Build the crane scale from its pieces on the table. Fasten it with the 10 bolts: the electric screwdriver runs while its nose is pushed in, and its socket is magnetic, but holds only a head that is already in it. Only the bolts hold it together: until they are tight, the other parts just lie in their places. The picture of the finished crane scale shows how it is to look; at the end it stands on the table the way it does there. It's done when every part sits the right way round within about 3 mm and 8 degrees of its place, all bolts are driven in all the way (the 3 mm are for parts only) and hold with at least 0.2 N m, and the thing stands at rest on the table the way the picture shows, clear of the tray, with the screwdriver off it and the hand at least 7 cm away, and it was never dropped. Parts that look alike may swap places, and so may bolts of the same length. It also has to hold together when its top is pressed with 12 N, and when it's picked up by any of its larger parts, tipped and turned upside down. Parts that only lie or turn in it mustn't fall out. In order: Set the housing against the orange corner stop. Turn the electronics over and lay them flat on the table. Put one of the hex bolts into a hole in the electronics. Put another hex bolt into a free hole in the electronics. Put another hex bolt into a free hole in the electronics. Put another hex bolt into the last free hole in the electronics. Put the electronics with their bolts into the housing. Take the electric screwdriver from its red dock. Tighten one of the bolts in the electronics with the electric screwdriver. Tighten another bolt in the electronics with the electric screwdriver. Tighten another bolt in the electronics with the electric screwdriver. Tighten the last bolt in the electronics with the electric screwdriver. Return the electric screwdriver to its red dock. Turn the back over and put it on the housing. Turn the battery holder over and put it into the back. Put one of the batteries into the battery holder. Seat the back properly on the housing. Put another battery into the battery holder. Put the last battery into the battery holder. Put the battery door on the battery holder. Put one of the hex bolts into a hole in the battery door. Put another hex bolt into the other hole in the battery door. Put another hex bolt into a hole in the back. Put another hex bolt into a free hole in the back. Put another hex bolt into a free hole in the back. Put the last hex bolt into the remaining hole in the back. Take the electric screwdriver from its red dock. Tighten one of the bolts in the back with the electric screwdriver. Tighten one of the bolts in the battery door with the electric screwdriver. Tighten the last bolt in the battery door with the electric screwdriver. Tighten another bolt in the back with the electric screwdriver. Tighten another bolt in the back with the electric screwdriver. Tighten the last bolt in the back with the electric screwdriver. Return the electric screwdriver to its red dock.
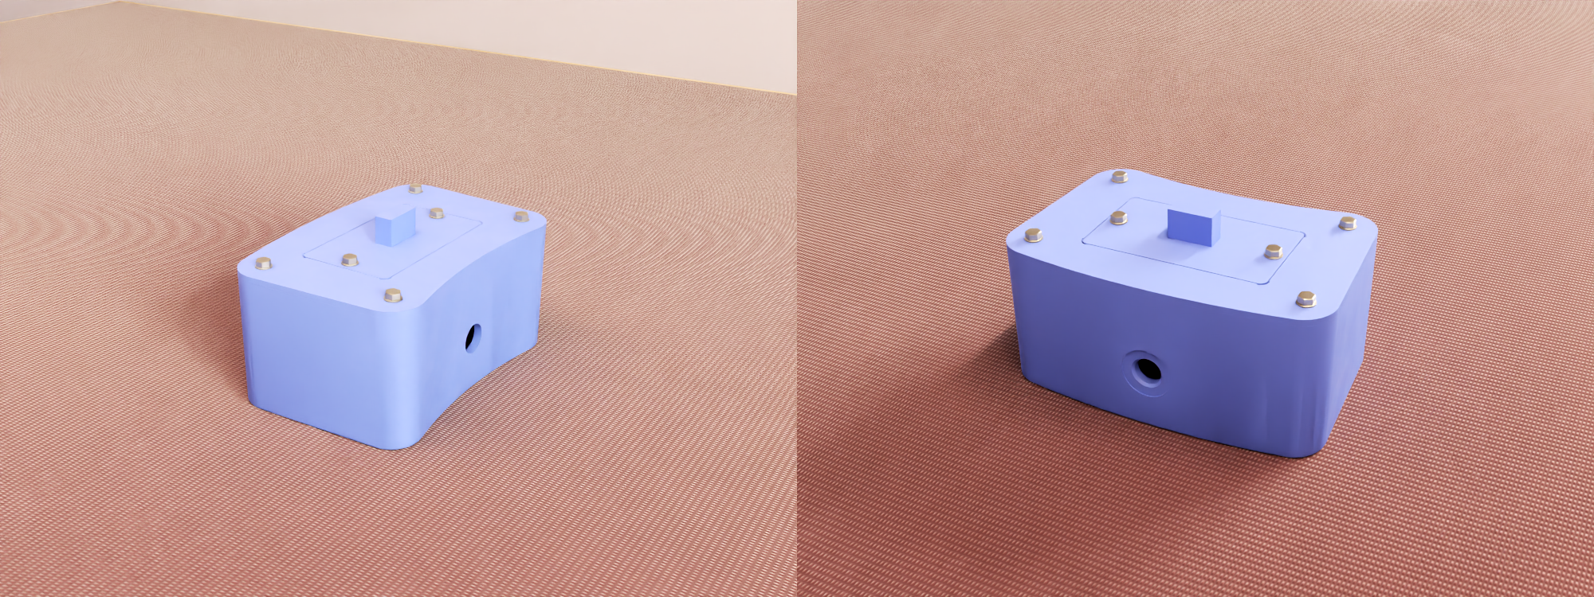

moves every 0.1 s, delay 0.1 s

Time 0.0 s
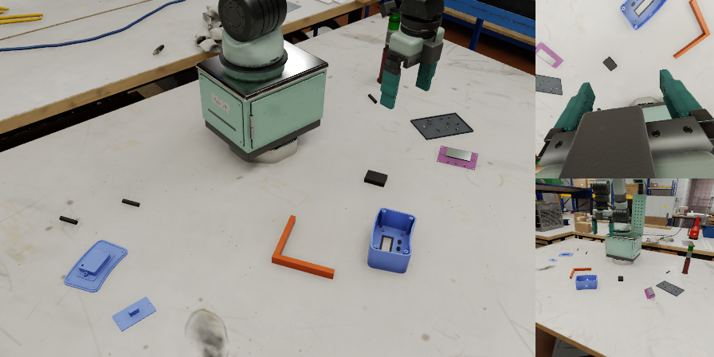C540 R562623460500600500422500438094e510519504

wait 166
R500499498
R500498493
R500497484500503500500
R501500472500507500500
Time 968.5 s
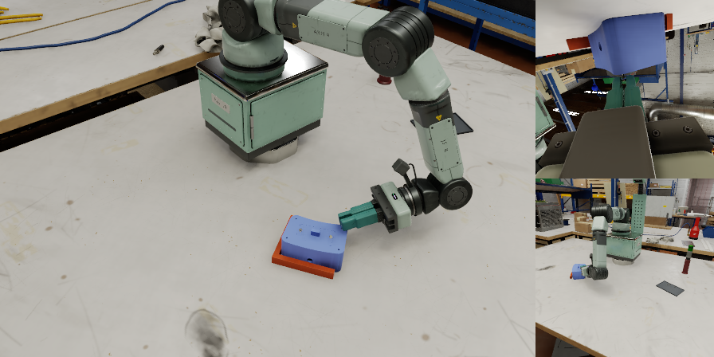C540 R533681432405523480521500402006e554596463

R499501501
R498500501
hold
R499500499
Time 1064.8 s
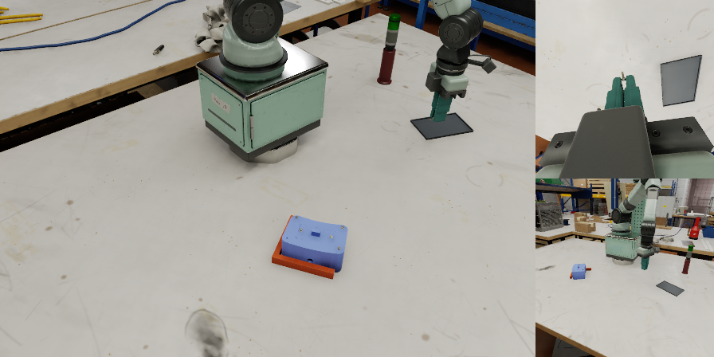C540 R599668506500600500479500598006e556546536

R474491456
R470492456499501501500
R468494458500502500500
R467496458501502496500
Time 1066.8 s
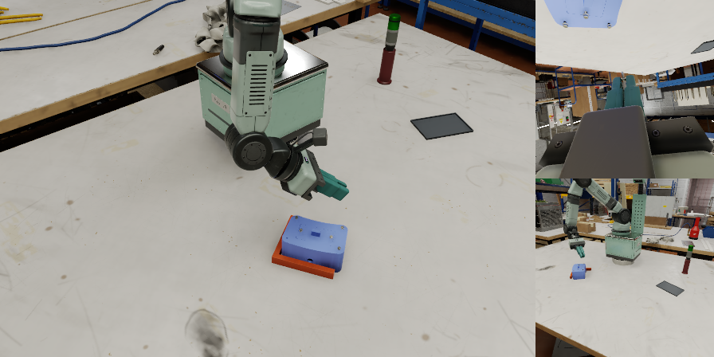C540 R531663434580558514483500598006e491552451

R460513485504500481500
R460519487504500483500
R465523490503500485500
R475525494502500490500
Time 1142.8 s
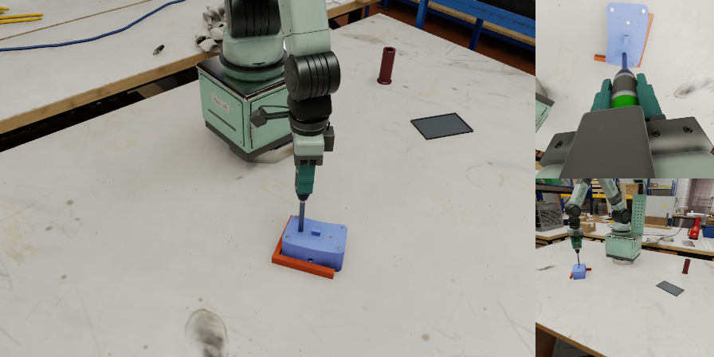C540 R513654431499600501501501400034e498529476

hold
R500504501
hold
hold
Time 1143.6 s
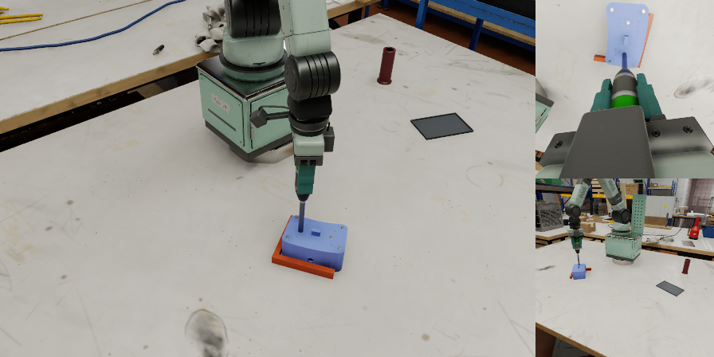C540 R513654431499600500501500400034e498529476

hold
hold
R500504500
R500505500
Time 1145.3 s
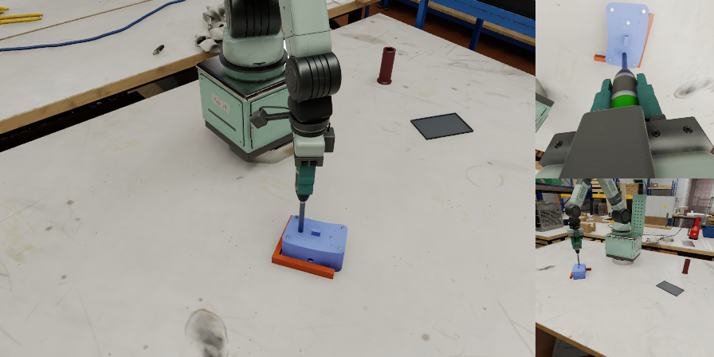C540 R513654431499600501502501400034e499529475

hold
hold
hold
hold
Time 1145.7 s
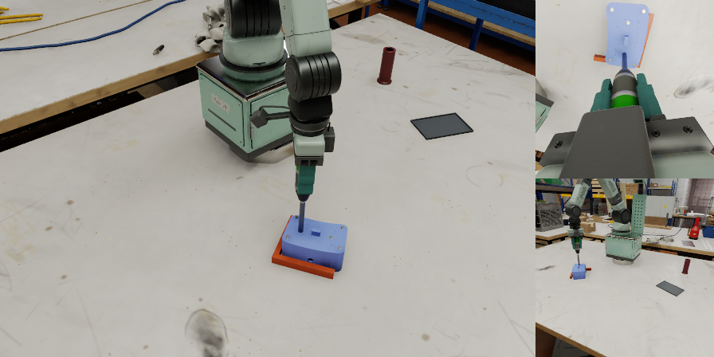C540 R513654431499600500502500400034e499529476

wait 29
R501507500499500501500
R502505501499500502500
R507505503497500507500
R514506505495500513500
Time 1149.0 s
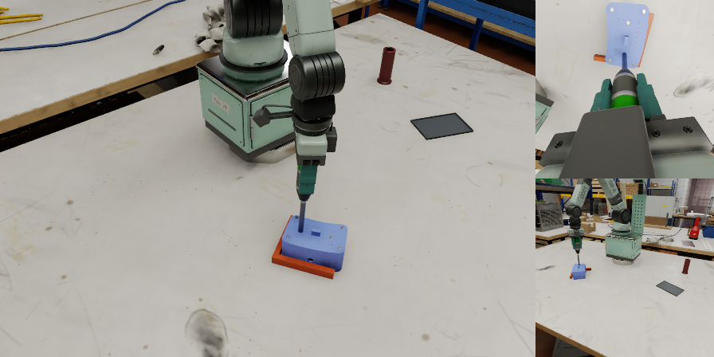C540 R514654431496600499502500400034e500529476

R519507506493500517500
R520509507493500518500
R519510507492500517500
R519509507492500517500e554519517
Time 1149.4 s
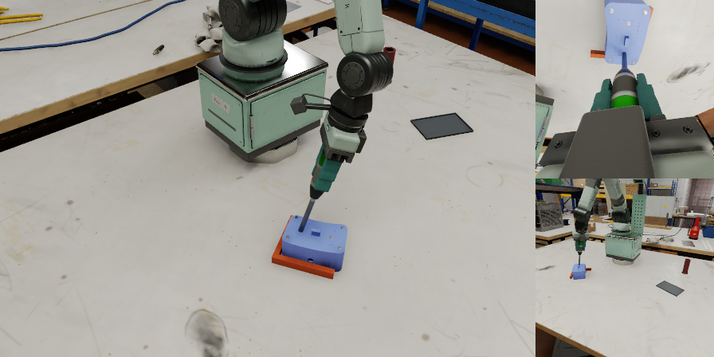C540 R522655434470595490503491400034e520531482

R516507507494499514500
R512503506495499511500
R507499504497500505500
R506496502
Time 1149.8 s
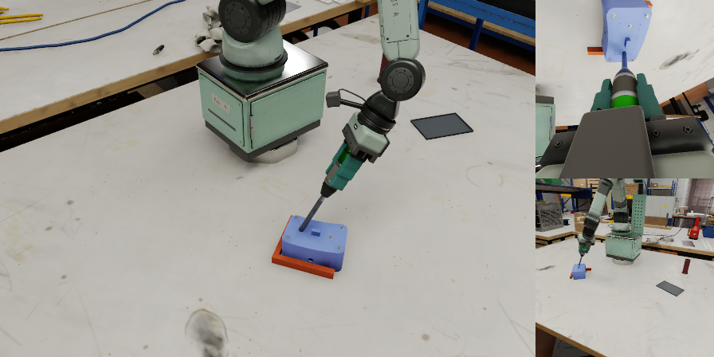C540 R528657437452586482506483402034e538538489

R502492501501500498500
R494490500503500492500
R487489499505500488500
R485490499506500486500
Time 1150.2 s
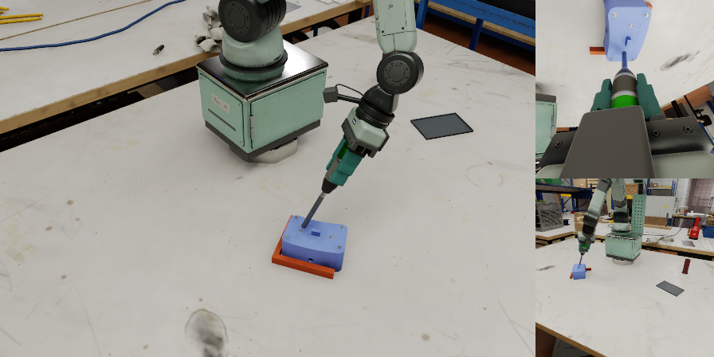C540 R527654437459590484505485401034e534535489

R483491500506500486500
R482492501505500486500
R482493501505500485500
R482494501506500485500
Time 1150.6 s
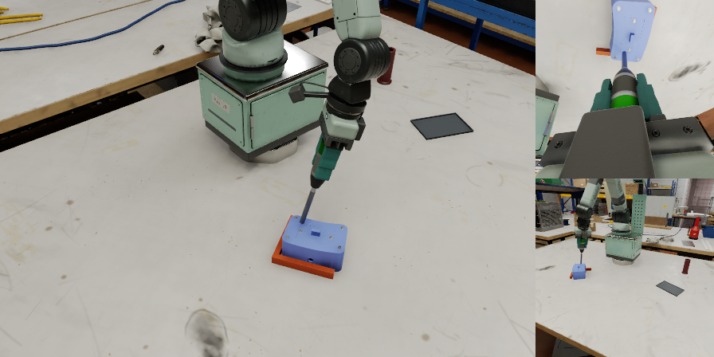C540 R520651437479597492503492400034e517528487

R483495500505500487500
R486497499504500489500
R490499500503500492500
R493500502502500495500
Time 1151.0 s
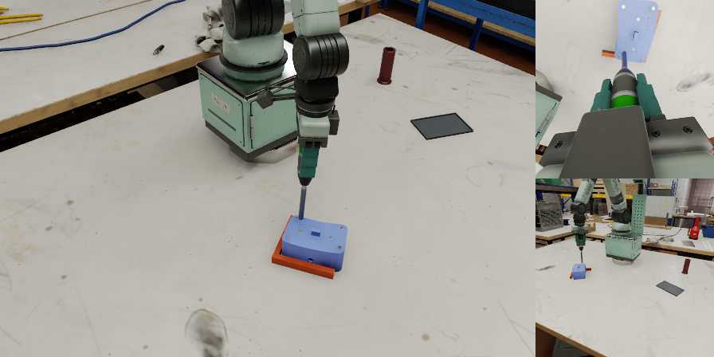C540 R514649437497600499502499400034e503525484

R496500502
hold
hold
hold
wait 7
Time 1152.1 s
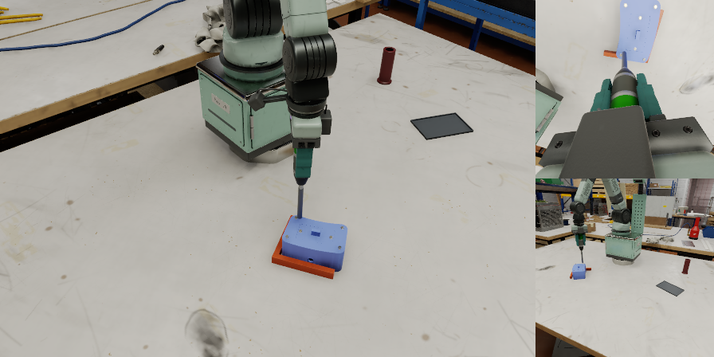C540 R512650438499600500502500400034e499525483

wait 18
R500499501
R498500504
R497502507
R496503506
R497503504
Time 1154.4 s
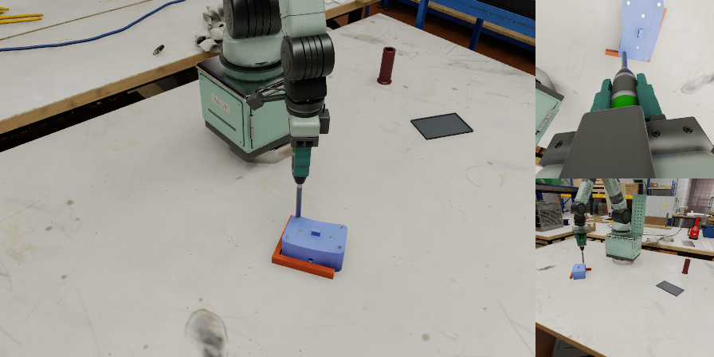C540 R511650440499600500502500400034e499524484

R498503502
R500502501
R500502500
R500503500
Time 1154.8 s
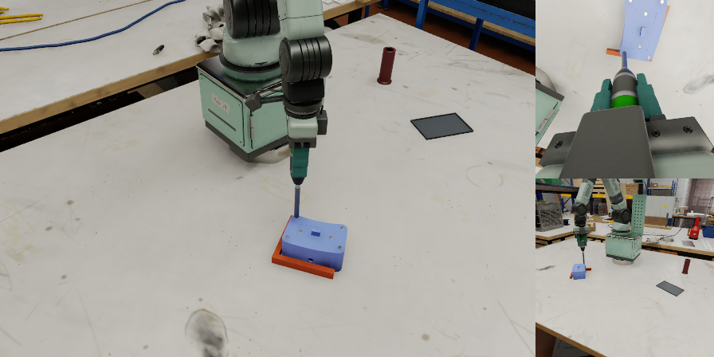C540 R511652440499600500502500400034e499525483

R500504500
R500505500
hold
R499504501
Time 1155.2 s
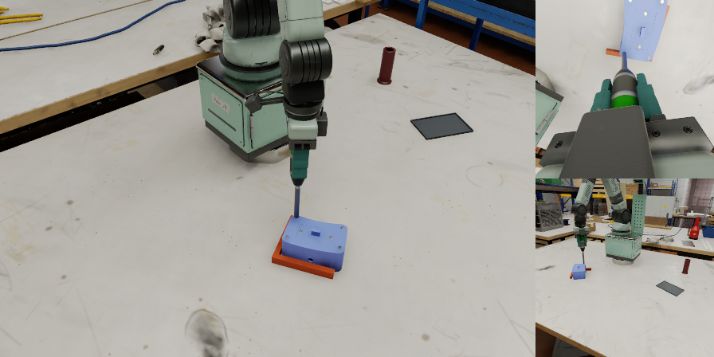C540 R511652440499600500502500400034e499525483

hold
hold
R500503501
hold
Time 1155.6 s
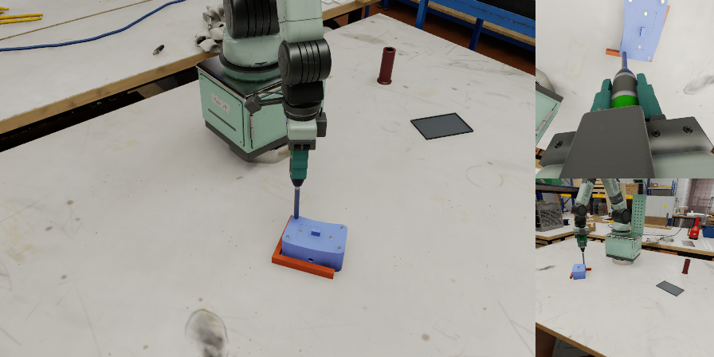C540 R510653440500600500502500400034e499525483

R500504500
hold
hold
hold
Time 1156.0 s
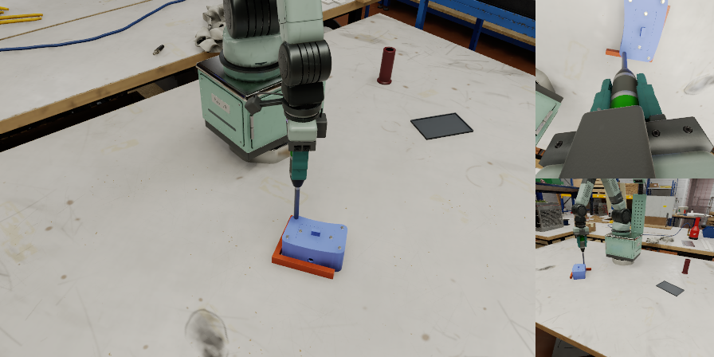C540 R510653440499600500502500400034e499525482

R500503501
hold
hold
hold
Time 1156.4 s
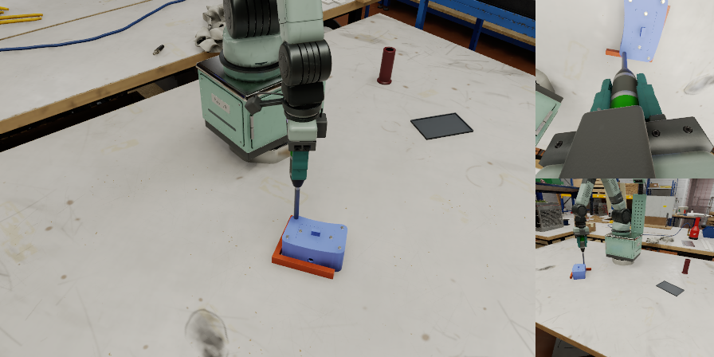C540 R511653440499600500502500400034e499525482

hold
hold
R500504500
hold
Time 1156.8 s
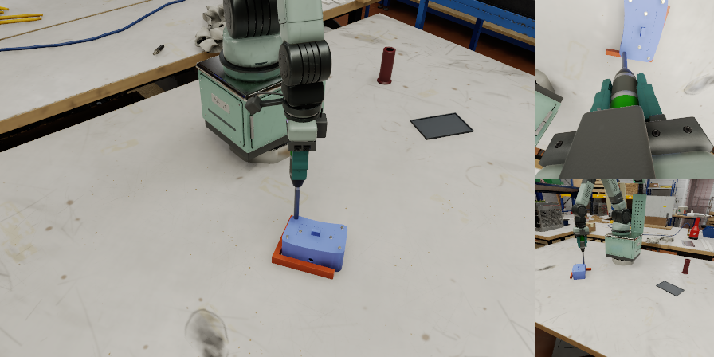C540 R511653440499600500502500400034e499525482

hold
R500503500
hold
R501504499
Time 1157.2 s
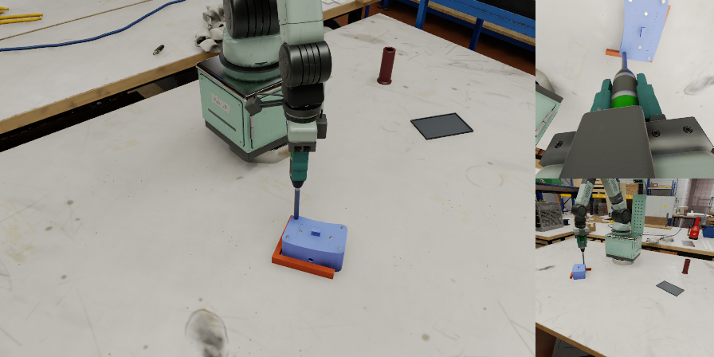C540 R511654440499600500502500400034e499526482

hold
hold
R500504499
hold
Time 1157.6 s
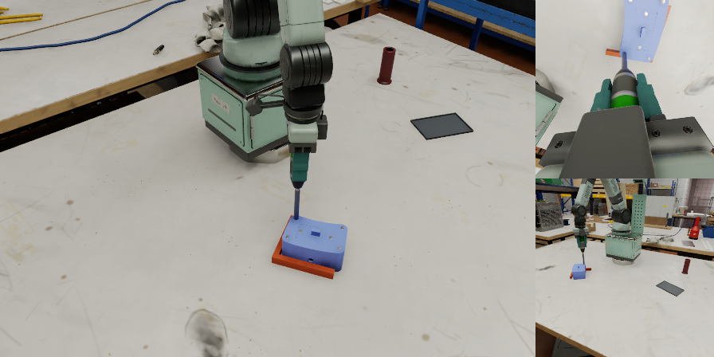C540 R511654440499600500502501400034e500526481

hold
hold
R501504499
hold
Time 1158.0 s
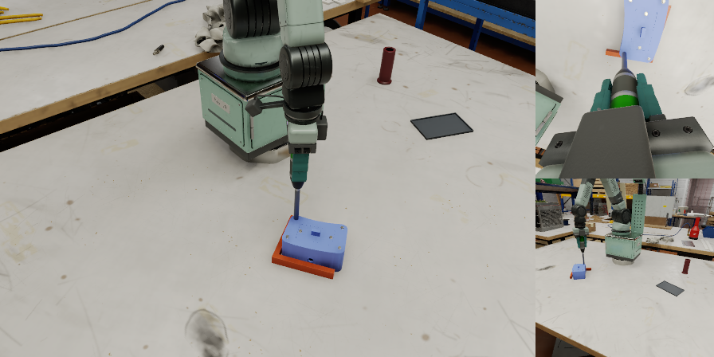C540 R511654440499600501502501400034e500526481

R501504498
R501504498
hold
hold
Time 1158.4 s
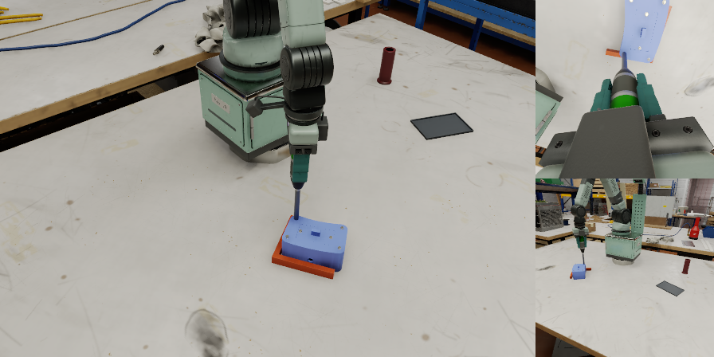C540 R511654439499600502503502400034e500526481

R501505499
hold
R501505498
hold
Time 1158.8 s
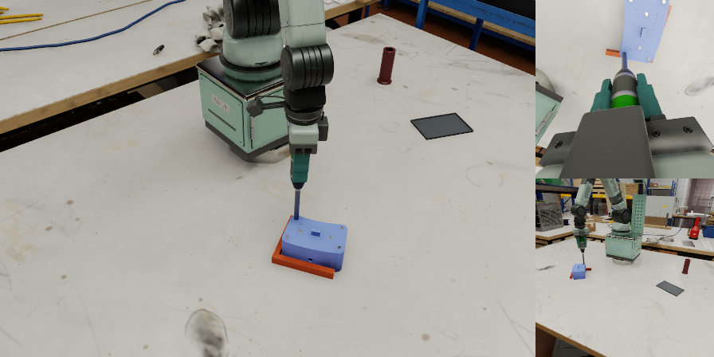C540 R511654440499600501502501400034e500526481

R501506498
hold
hold
R501507499
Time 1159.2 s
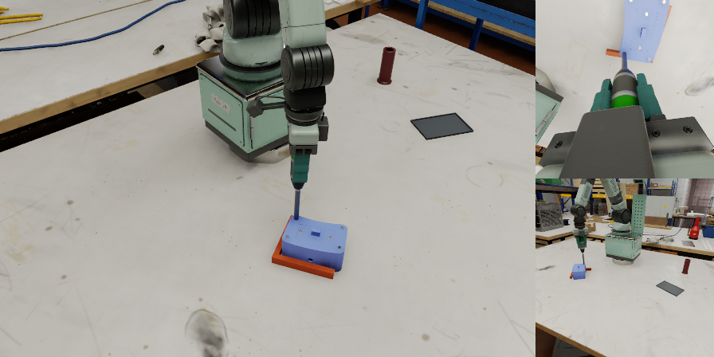C540 R511654439499600502502502400034e500526480

hold
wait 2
R502507499
hold
hold
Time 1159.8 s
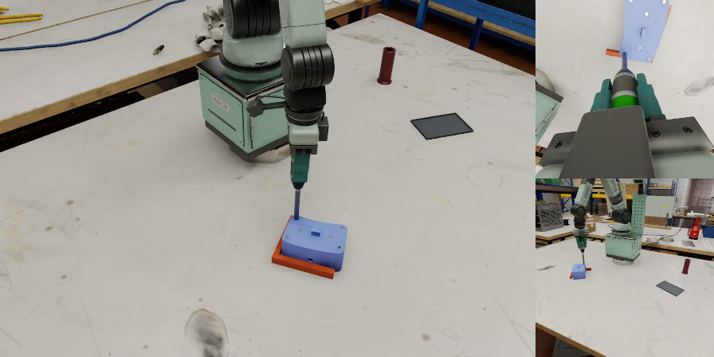C540 R511654439498600502502502400034e500526480

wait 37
R499506500498500497500
R495505502498500495500
R488506502500500490500e477501493
R482507500501500485500
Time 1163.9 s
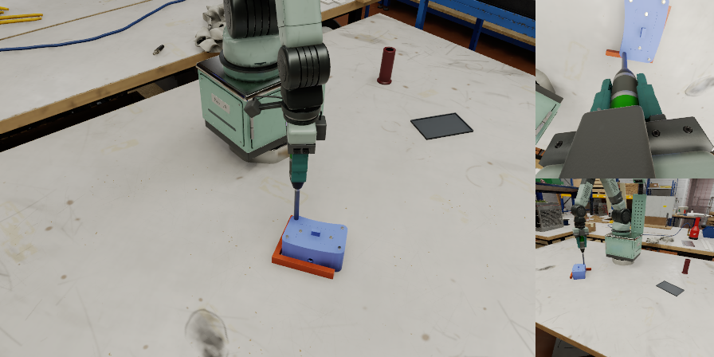C540 R510654440501600501502501400034e498526481

R478508499502501483500e452508486
R476509497502501482500
R477509497502500483500
R477508498501500483500
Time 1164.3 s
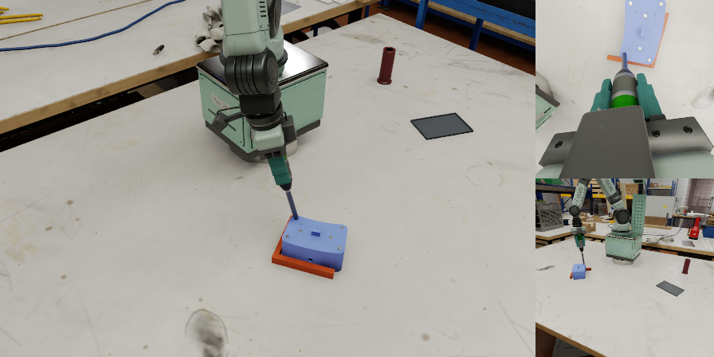C540 R502655439528596503502503400034e477528477

R481506499501500486500
R486502500500500491500
R490499500500500495500
R493494499
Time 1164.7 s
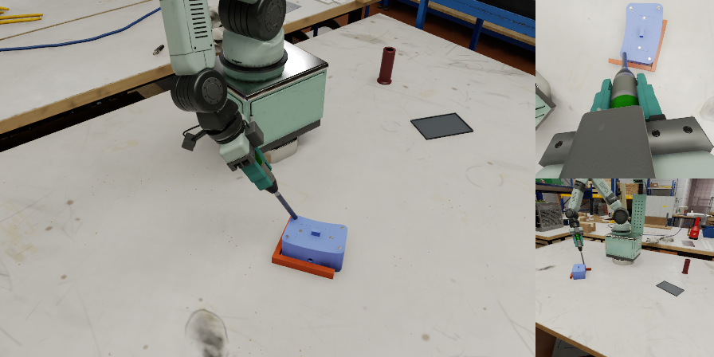C540 R494657438549587505503504400034e458534475

R501491497500500503500
R509489495499500510500
R514489492499500514500
R515489489499500516500
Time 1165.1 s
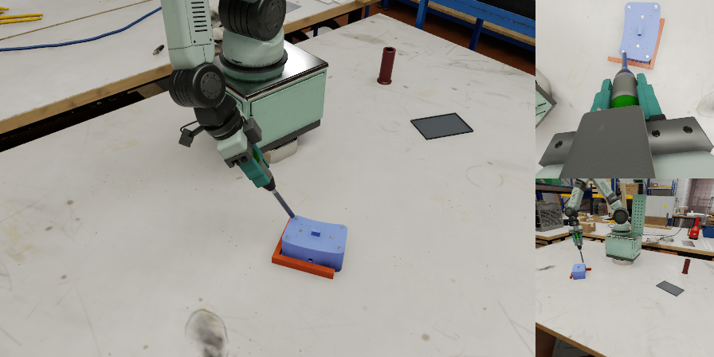C540 R494654437544589505503504400034e462532477

R515490486498500516500
R515492485498500516500
R515494485498500516500
R515495485498500515500
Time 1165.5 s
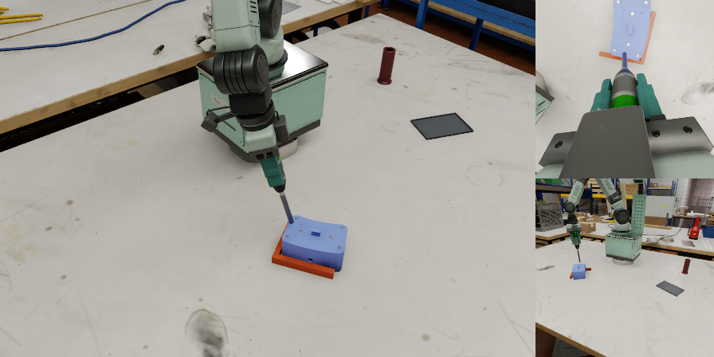C540 R501650432522597503502502400034e480527478

R513496486498500514500
R511498489499500512500
R507500491499500507500
R503501492499500503500
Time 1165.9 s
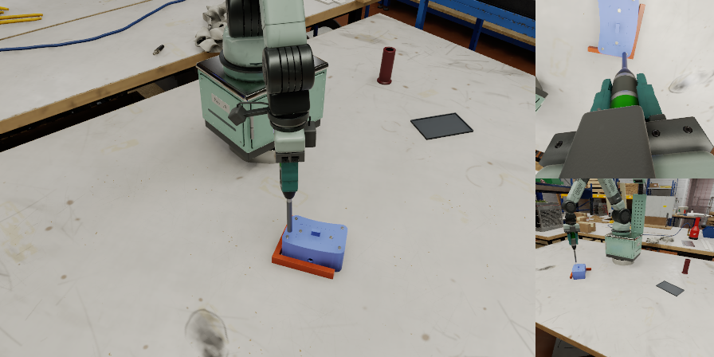C540 R506649426502600501502501400034e494527477

R500501496
hold
hold
hold
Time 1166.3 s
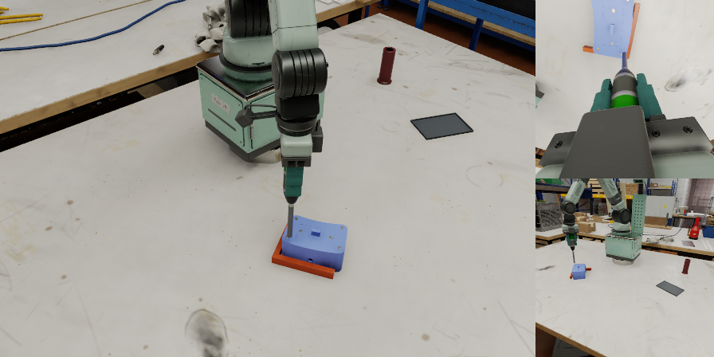C540 R507649424499600500502500400034e496528476

hold
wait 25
R499499501
R498500504
R497502505
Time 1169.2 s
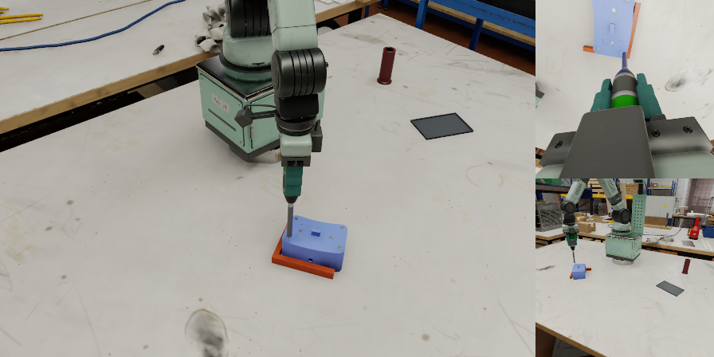C540 R507649425499600500502500400034e496528476

R498503504
R499503502
R500503501
R500503500
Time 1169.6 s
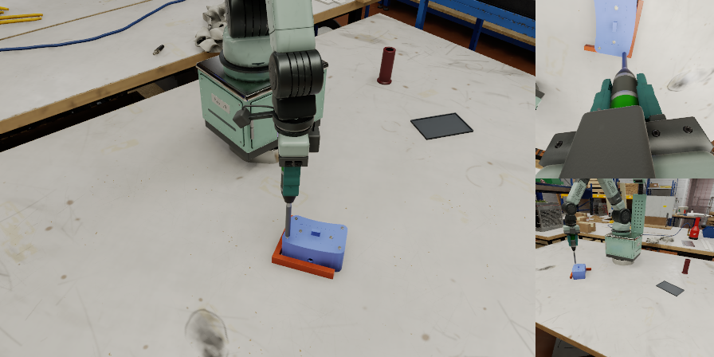C540 R506651426499600500502500400034e496528476

R500502500
R499503500
R499505500
R499505500
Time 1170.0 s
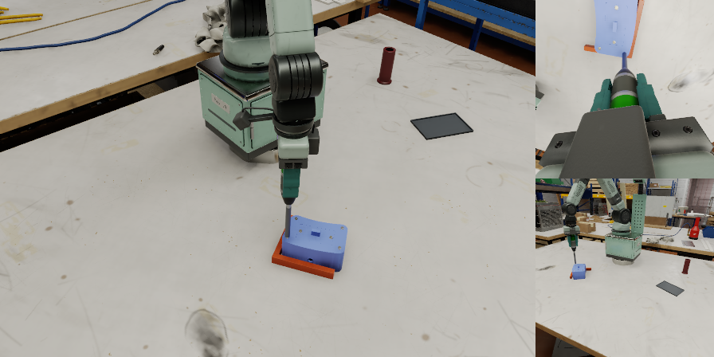C540 R506652426499600500502500400034e496529475

R499504500
hold
R499504500
hold
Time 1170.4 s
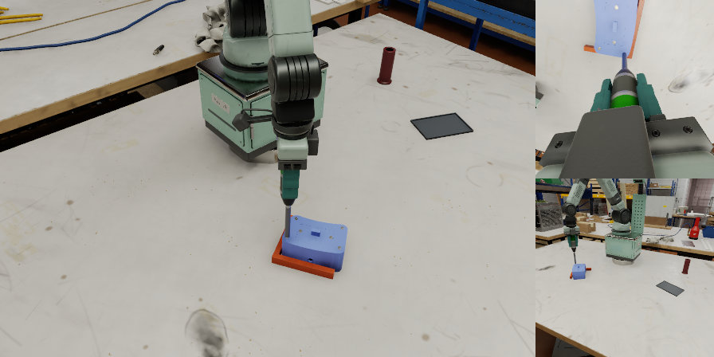C540 R506653426500600500502500400034e496529475

hold
R499504500
R499505500
hold
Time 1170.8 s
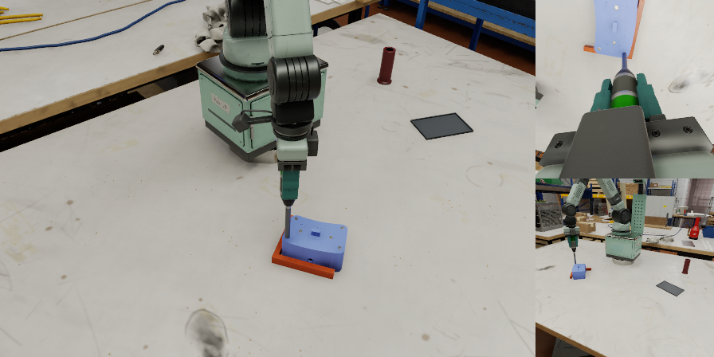C540 R506653426500600500502500400034e496529475

hold
hold
hold
hold
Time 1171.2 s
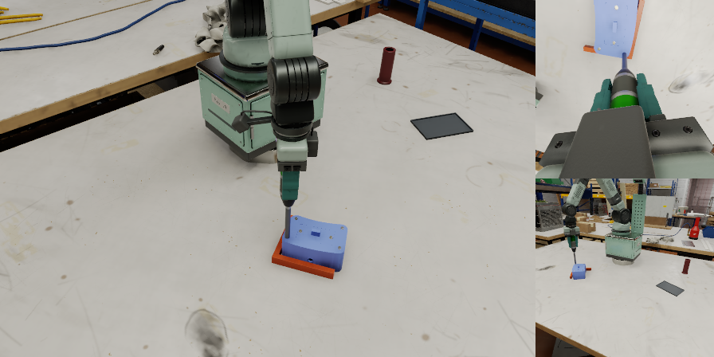C540 R506653426500600500502500400034e496529474

hold
hold
hold
R500503500
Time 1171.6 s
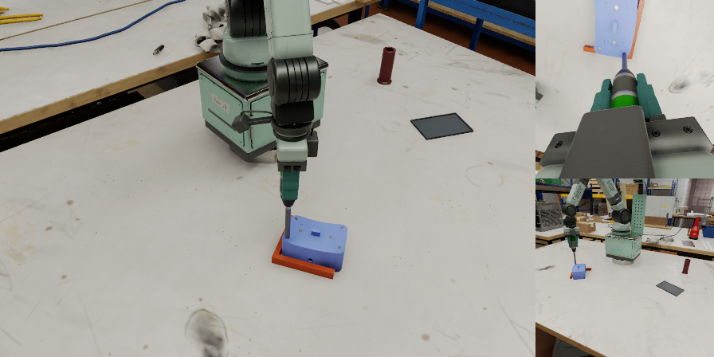C540 R506653426500600500502500400034e496529474

R500504500
R501505500
hold
R501504499
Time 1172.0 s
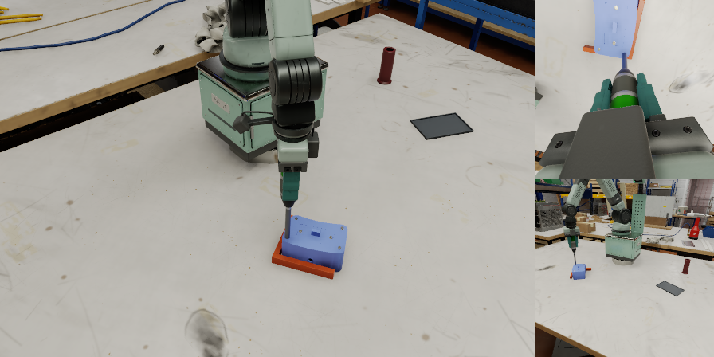C540 R506654426499600500502500400034e496530474

hold
R500505500
hold
R501505500
